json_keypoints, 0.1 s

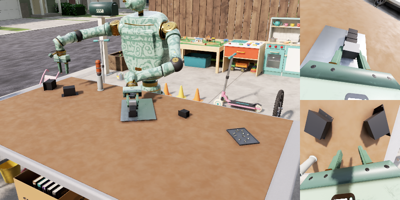R 540 -380 131, 0 0 -100, 13 -99 0, 50. L 628 287 44, 69 51 -50, 60 -80 0, 41. Base. Camera 1813 1189 662, -78 -51 -37, -54 84 -3
{"right": {"points": [539.7, -380.3, 250.7, 535.1, -345.3, 130.9, 544.0, -414.3, 130.6]}, "left": {"points": [544.6, 225.9, 104.3, 646.2, 262.8, 43.8, 609.7, 312.1, 43.7]}, "base": [0.0, 0.0, 0.000]}

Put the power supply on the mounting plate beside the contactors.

{"right": {"points": [539.6, -380.3, 250.8, 535.0, -345.3, 130.9, 543.9, -414.4, 130.7]}, "left": {"points": [544.1, 226.3, 101.5, 642.6, 267.3, 41.0, 612.4, 308.2, 40.8]}}
